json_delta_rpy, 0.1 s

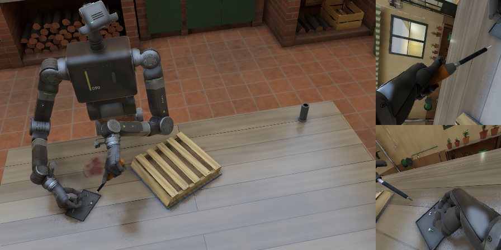R 445 -172 29, 1 82 -58, 100 -2 0, 1, tips 18 35 106, 18 60 108, 7 43 69, -10 41 60, -22 40 54. L 478 29 172, 49 45 -75, -84 49 -25, 0, tips 66 -96 78, 22 -30 72, 6 -28 61, -11 -27 54, -28 -40 69. Base. Camera 1534 163 1415, -72 10 -68, 18 98 -4

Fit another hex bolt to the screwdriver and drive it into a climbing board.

{"right": {"position": {"x": 0.4, "y": -0.8, "z": -0.6}, "rotation": {"roll": -1.8, "pitch": 0.9, "yaw": -0.8}, "grip": 0.02, "ring": {"ring_x": 0.0, "ring_y": -0.3, "ring_z": 2.3}}, "left": {"position": {"x": 1.8, "y": 20.5, "z": 11.8}, "rotation": {"roll": 2.8, "pitch": -0.2, "yaw": -0.6}}}
